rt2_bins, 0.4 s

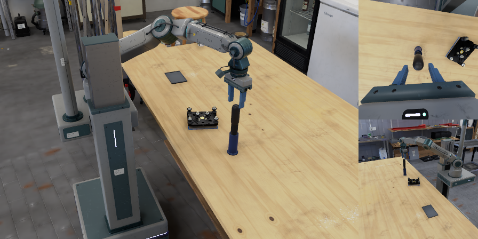R -420 -462 253, 0 0 -100, 98 22 0, 54. Base. Camera -1564 210 1006, 79 -30 -54, -36 -93 -1

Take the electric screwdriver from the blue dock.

0 128 128 125 128 128 128 130 128 128 128
